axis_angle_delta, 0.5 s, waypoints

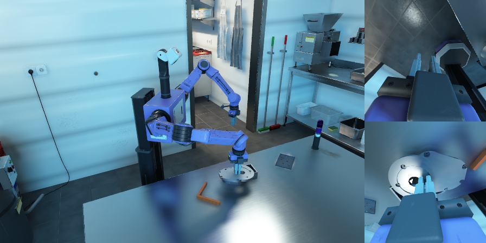R 535 -231 98, -1 1 -100, -92 -39 1, 8. L 450 371 101, 1 0 -100, -26 -97 -1, 25. Base. Camera 607 -1397 964, -28 86 -43, 96 29 -5

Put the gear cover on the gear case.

right position: 2.0 2.5 0.2; rotation: 0.01 -0.08 1.00 5.3; gripper: 0.0
left position: -0.1 0.0 0.1
base: 0.0 0.0 0.0
